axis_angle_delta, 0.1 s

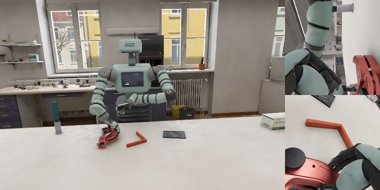R 522 -128 43, -18 -1 -98, 44 89 -9, 30, tips 13 20 104, 18 61 105, 3 63 105. L 372 -103 109, 78 -12 -61, -14 92 -36, 0, tips 17 -37 68, 15 -41 105, 5 -37 63. Base. Camera 1527 21 515, -97 4 -22, 5 100 -3

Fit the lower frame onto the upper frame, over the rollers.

right position: -0.2 -0.1 0.0; rotation: -0.69 0.68 -0.26 0.1; gripper: 1.5; thumb: 0.3 2.2 -0.7; index: 0.0 -1.5 -0.4; middle: 0.0 -0.6 -0.2
left position: 0.0 0.0 0.0; thumb: 0.0 -0.1 0.1; index: -0.1 0.0 0.0; middle: 0.0 0.1 0.0
base: 0.0 0.0 0.0
